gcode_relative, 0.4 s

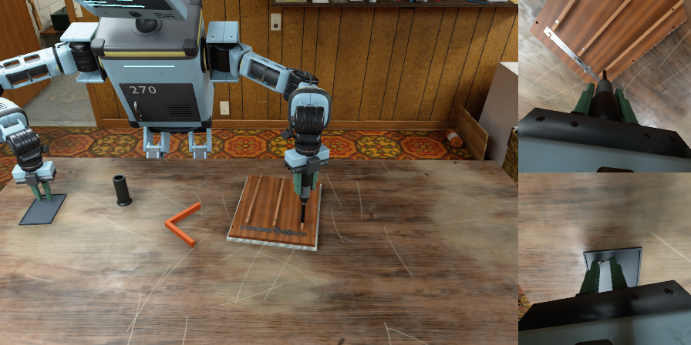R 444 -337 775, 0 0 -100, -20 98 0, 19. L 585 503 921, 1 1 -100, -42 91 0, 36. Base. Camera 1488 387 1587, -83 -1 -56, -1 100 0

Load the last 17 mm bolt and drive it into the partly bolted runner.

T1 G91 G1 X0.0 Y0.0 Z0.0 A0.0 B0.0 C0.0 S0.0
T2 G91 G1 X-0.2 Y0.0 Z-0.6 A0.0 B0.0 C0.0 S0.1
